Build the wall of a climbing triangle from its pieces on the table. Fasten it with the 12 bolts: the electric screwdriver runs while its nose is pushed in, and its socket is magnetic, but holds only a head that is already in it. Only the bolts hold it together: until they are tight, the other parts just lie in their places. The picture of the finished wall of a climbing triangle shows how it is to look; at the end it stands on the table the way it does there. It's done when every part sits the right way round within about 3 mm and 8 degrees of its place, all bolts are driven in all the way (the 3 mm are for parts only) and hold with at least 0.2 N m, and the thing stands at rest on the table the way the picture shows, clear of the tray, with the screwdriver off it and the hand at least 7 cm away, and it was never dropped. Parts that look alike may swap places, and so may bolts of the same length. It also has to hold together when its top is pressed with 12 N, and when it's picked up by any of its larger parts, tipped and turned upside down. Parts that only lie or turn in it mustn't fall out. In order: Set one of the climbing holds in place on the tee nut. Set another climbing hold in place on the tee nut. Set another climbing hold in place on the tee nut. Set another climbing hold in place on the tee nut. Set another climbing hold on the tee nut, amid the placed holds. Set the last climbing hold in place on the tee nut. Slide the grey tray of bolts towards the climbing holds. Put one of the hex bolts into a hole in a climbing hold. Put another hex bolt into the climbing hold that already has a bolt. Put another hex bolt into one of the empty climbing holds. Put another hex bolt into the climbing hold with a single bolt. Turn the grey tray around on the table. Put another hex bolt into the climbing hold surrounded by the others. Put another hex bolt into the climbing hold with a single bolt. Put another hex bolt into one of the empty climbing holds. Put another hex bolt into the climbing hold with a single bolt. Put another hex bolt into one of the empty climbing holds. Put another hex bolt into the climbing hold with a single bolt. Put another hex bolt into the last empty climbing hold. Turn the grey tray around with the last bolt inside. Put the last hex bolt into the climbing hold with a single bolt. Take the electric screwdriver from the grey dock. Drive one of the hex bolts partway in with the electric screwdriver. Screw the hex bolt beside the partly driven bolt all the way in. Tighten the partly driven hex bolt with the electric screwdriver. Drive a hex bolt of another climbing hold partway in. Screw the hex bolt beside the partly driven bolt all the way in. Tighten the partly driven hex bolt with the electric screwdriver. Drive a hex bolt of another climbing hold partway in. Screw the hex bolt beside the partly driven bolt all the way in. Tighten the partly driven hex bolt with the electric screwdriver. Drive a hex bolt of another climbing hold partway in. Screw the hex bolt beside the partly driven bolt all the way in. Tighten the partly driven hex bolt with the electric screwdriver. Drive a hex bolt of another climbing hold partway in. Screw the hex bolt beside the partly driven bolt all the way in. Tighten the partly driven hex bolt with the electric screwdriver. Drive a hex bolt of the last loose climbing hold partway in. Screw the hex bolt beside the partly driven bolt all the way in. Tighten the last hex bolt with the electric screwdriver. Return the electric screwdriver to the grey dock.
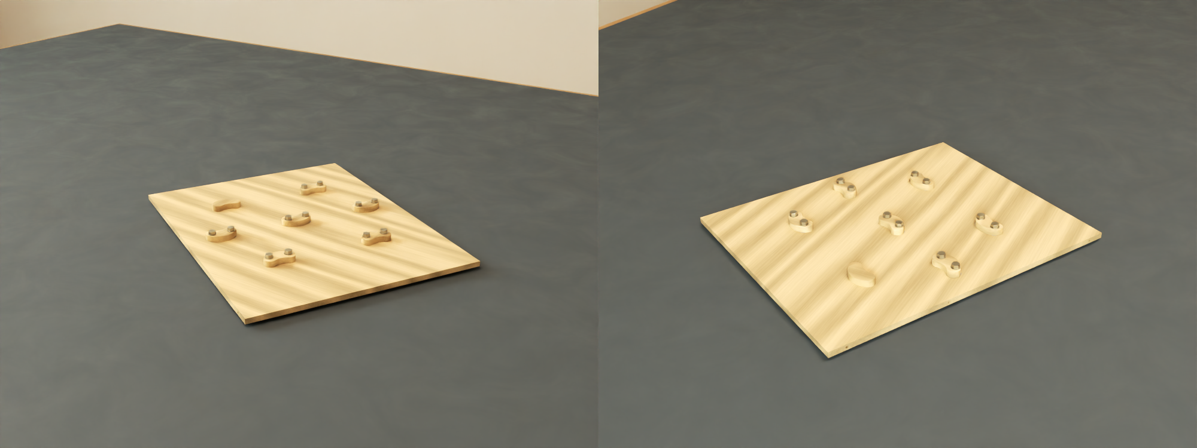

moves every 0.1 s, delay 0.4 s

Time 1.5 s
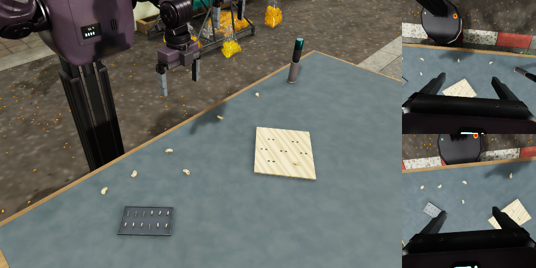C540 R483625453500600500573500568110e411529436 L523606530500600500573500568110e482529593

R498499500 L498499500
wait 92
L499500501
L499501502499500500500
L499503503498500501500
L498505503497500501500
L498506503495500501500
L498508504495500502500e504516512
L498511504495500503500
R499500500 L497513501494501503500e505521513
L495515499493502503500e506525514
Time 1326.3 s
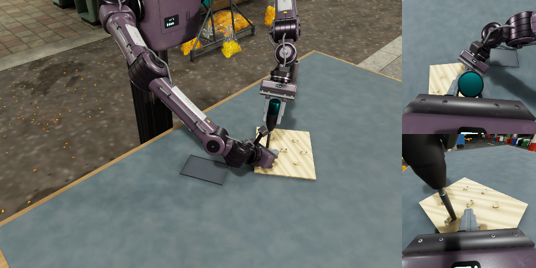C540 R564692453571547552559499419000e458615460 L555659454480582446406500535035e573580564

L501495506
hold
L500498501
hold
hold
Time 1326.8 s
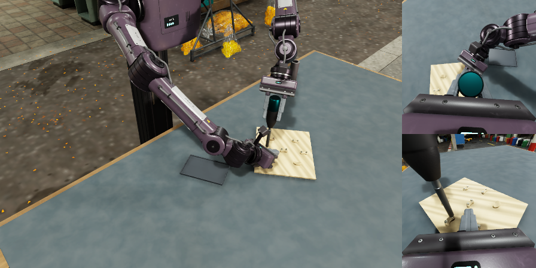C540 R564692453571547552559499419000e458615460 L555656456480582446406500535035e574578566

hold
hold
hold
hold
hold
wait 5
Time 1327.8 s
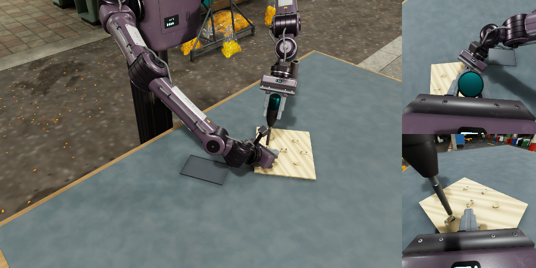C540 R564692453571547552559499419000e458615460 L555656456480582446406500535035e574578566

hold
hold
hold
hold
hold
hold
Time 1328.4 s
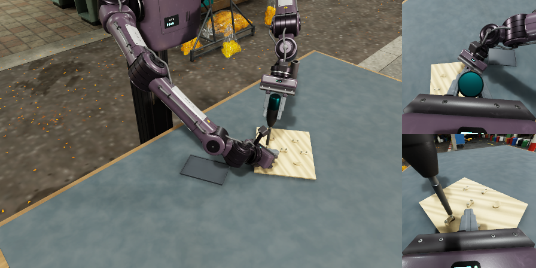C540 R564692453571547552559499419000e458615460 L555656456480582446406500535035e574578566

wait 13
L499500501
L498501500
L498502500
L499502500
hold
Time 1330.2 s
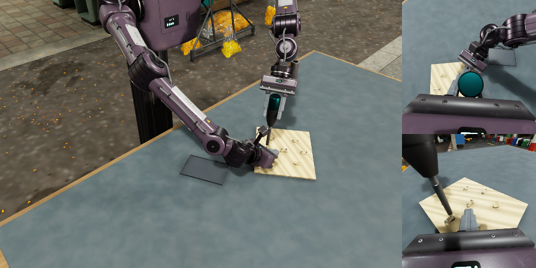C540 R564692453571547552559499419000e458615460 L555656456480582446406500535035e574578566

L501501501
L501502501
L500502501
L500501501
L501500501
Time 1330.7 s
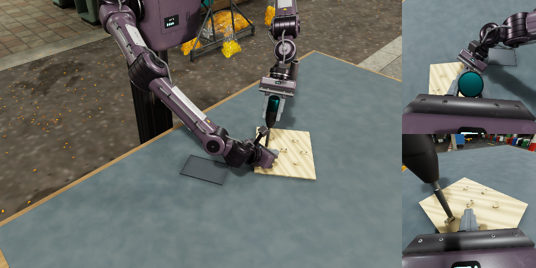C540 R564692453571547552559499419000e458615460 L554657455480582446406500535035e574579566

L501500502
L501500502
hold
hold
L499501500
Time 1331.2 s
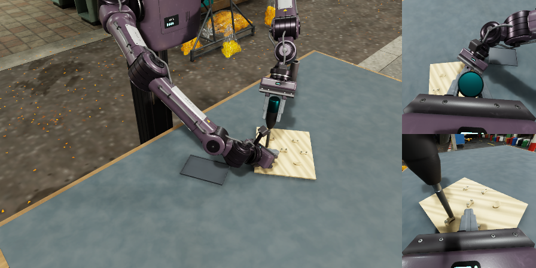C540 R564692453571547552559499419000e459615460 L555658456480582446406500535035e574580566

hold
L500502501
hold
hold
hold
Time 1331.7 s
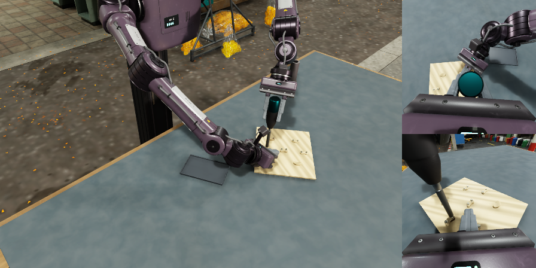C540 R564692453571547552559499419000e459615460 L555658456480582447406500535035e574580566

hold
hold
hold
hold
hold
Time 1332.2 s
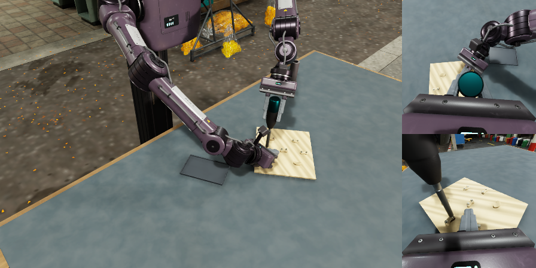C540 R564692453571547552559499419000e459615460 L555658456480582447406500535035e574580566

hold
hold
hold
hold
hold
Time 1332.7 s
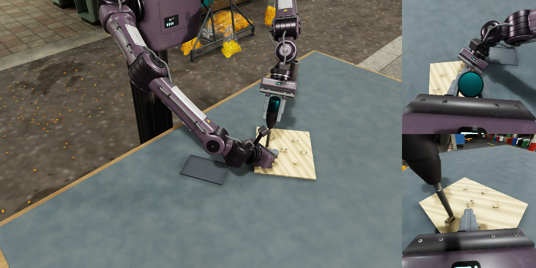C540 R564692453571547552559499419000e459615460 L555658456480582447406500535035e574580566

hold
hold
hold
hold
hold
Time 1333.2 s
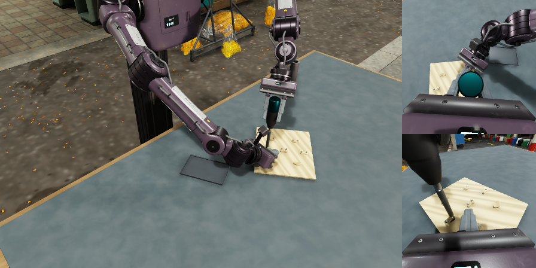C540 R564692453571547552559499419000e459615460 L555659456480582447406500535035e574580566

hold
hold
hold
hold
hold
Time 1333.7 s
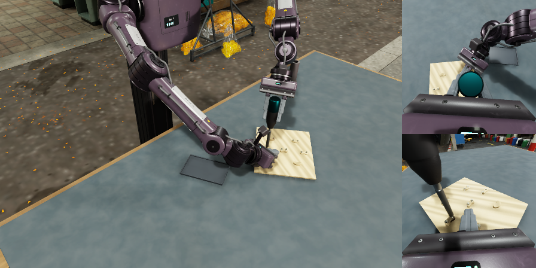C540 R564692453571547552559499419000e459615460 L555659456480582447406500535035e574580566

hold
hold
hold
hold
L499501500
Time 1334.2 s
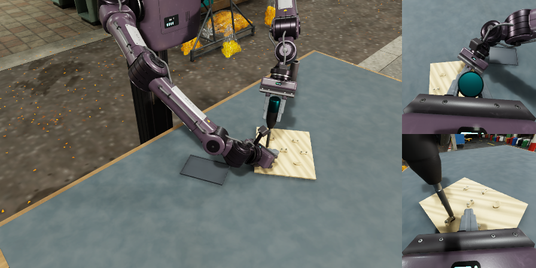C540 R564692453571547552559499419000e459615460 L555659456480582447406500535035e574580566

L499499500
L499496500
L499495500
L500494500
L500493501
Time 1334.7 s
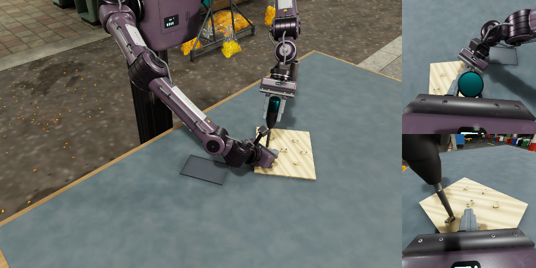C540 R564692453571547552559499419000e459615460 L555659456480582447406500535035e574580566

L500493502
hold
hold
hold
L499499500
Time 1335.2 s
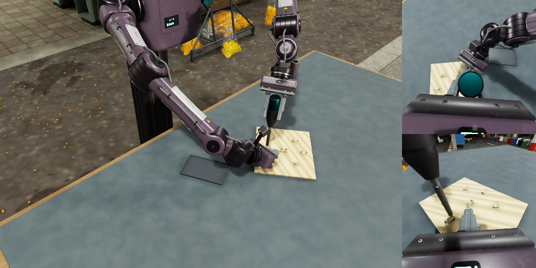C540 R564692453571547552559499419000e459615460 L555656456480582446406500535035e574579566

hold
hold
hold
hold
hold
hold
